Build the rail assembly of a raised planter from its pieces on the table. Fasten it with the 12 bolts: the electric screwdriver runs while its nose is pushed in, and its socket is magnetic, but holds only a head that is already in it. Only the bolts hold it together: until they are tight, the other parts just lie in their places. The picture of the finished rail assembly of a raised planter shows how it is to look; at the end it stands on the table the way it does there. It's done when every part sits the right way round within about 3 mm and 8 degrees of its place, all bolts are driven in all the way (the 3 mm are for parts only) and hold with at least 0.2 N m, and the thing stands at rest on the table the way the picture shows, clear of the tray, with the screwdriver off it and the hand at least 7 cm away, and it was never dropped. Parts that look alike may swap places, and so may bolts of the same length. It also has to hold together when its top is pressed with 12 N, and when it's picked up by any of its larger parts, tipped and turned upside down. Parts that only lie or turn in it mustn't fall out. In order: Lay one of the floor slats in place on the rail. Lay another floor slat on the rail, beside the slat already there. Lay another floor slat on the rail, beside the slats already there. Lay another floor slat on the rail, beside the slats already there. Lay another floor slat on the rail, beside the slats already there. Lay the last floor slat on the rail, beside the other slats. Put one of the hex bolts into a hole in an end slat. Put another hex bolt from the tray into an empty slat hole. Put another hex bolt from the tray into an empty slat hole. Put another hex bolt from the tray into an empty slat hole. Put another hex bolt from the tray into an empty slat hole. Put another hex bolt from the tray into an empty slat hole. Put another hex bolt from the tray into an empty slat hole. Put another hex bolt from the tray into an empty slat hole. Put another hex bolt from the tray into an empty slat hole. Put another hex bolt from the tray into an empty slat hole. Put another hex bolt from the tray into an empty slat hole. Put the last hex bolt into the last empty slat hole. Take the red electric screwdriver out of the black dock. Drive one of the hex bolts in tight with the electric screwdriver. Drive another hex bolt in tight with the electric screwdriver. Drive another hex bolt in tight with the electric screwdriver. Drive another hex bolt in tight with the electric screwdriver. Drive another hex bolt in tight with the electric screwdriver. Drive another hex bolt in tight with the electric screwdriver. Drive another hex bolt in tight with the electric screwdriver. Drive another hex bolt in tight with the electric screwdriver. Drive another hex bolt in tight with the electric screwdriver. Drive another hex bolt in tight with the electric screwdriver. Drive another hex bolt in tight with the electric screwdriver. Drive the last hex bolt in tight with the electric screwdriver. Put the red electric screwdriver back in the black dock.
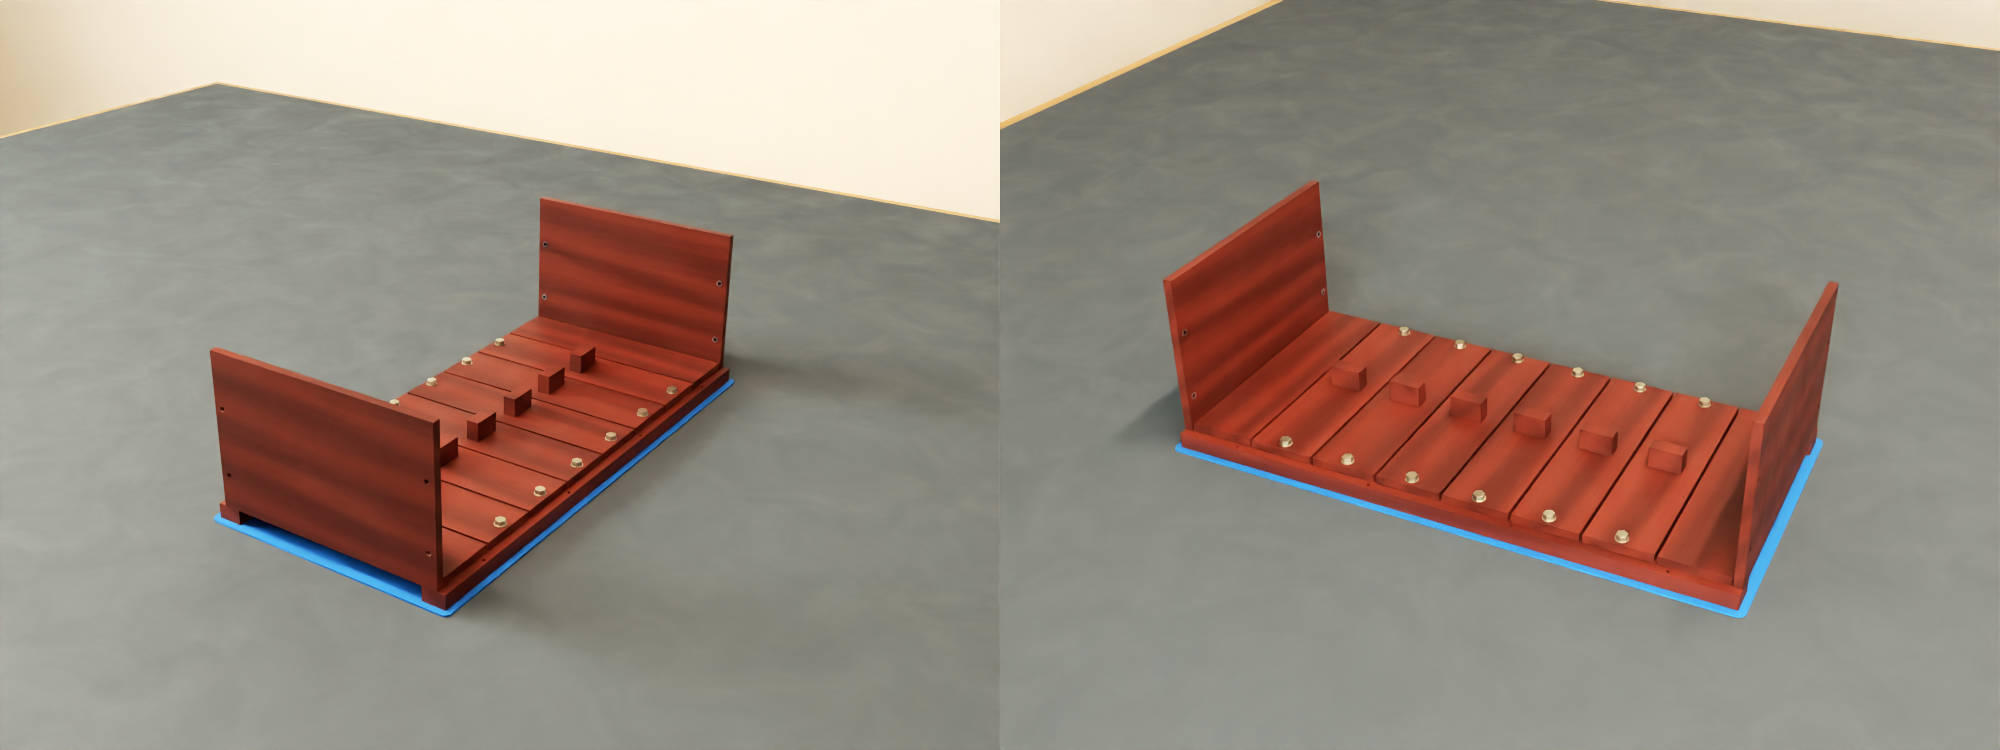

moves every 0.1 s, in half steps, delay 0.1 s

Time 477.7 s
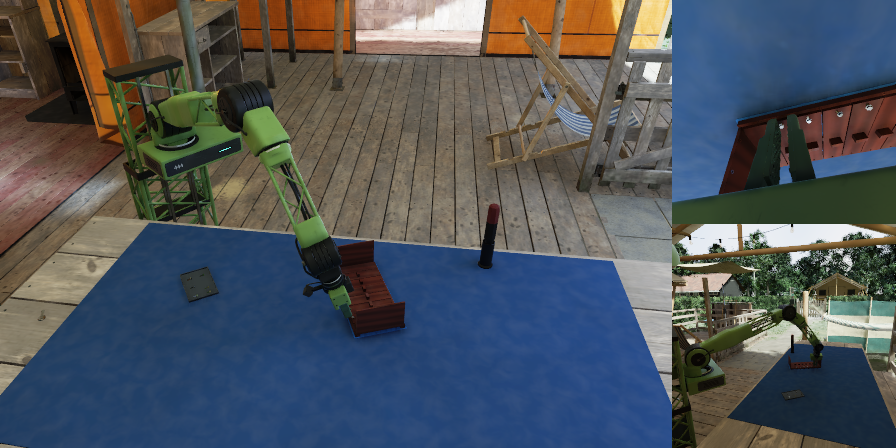C534 R500770530523597506475500597011e433627591

R412468537491494533500
R402472537491494535500
R400476537489494535500
R400480537489494535500
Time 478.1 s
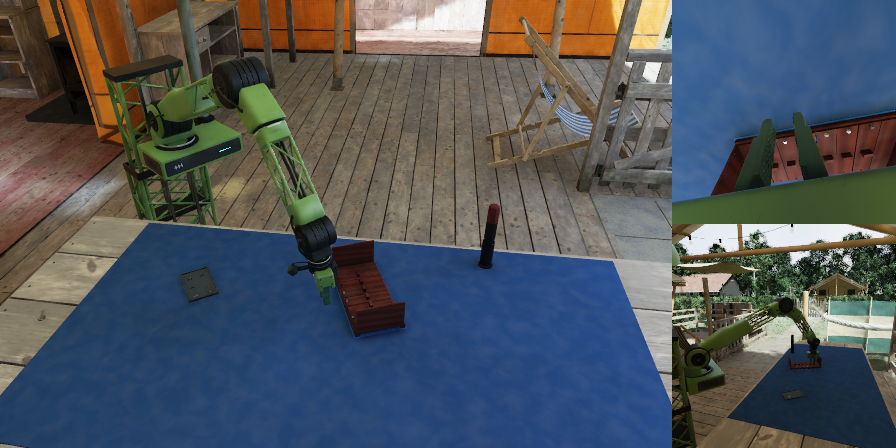C534 R481763537501600500471500596024e431613597

R400484535489494535500
R399490533489494533500
R397492532489494533500
R397490532489494533500
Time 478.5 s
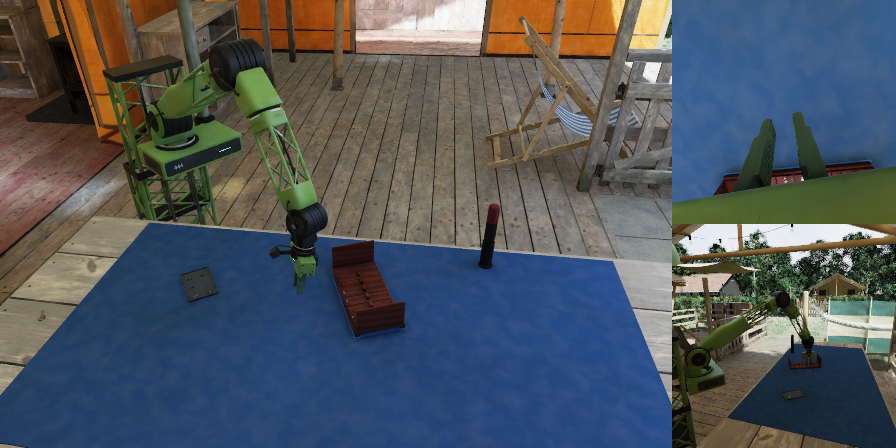C534 R457760546475596490466501594024e430605602

R396492534488494533500
R396494534488494533500
R396496534488494533500
R395502532488494533500
